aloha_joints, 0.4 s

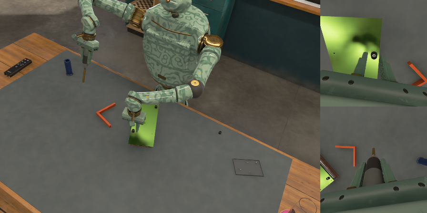R joints 143 66 -124 121 120 -90 79, 471 -315 1046, 30 0 -95, -1 -100 0, 33. L joints 89 14 -90 66 112 -99 98, 583 84 856, 1 0 -100, 26 -97 0, 29. Torso joints 285. Base. Camera 1312 567 1930, -63 -30 -71, -51 85 9
[1.546, 0.253, -1.579, 1.154, 1.950, -1.736, 1.707, 0.27, 2.489, 1.151, -2.170, 2.116, 2.091, -1.577, 1.374, 0.30, 0.285, 0.000, 0.000, 0.000]

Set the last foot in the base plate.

[1.554, 0.489, -1.593, 1.465, 1.949, -1.738, 1.783, 0.29, 2.491, 1.152, -2.169, 2.117, 2.093, -1.579, 1.374, 0.21, 0.285, 0.000, 0.000, 0.000]
